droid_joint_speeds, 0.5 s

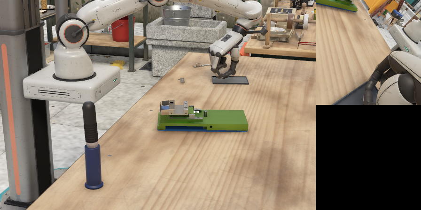R joints -31 61 48 -59 136 116, 604 273 777, 0 0 -100, -72 -69 0, 0, tips 25 58 154, 27 74 156, 9 64 90, -15 60 80, -31 59 72. Torso joints 412. Base. Camera 955 -1794 1415, -28 90 -34, 96 29 0

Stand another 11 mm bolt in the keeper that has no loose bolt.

[0.00, -0.01, 0.00, -0.02, 0.03, -0.02, 1.00, 0.000, 0.000, 0.000, 0.000, 0.000, 0.000, 0.000, 0.000, 0.000, 0.000, 0.000, 0.000, 0.000, 0.000, 0.000, 0.000, 0.000, 0.000, 0.000]
